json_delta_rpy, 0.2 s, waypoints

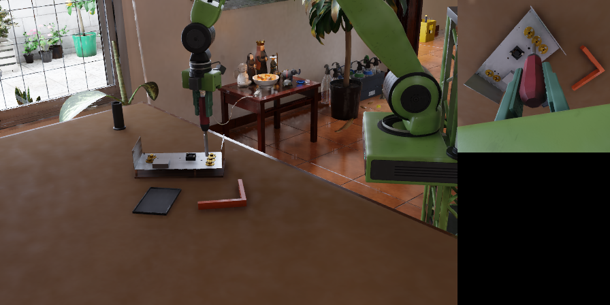R 659 45 179, 0 0 -100, -94 33 1, 28. Base. Camera 256 1571 725, 20 -90 -39, -98 -19 -4

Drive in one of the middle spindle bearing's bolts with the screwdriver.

{"arm": {"position": {"x": -0.2, "y": -0.1, "z": 1.0}, "rotation": {"roll": 0.1, "pitch": 0.0, "yaw": 0.1}, "grip": 0.00}, "base": {"forward": -0.2, "left": 0.1, "turn_left": 0.0}}
